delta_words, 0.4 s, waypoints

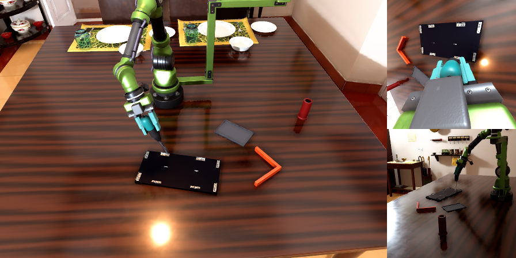R -155 698 711, 36 88 -32, -93 35 -8, 40. Camera 865, 0 70 71, 100 0 0

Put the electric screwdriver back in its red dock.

R right 63 up 23 away 5 tipaway 1 cw 7 tipleft 11 close 10
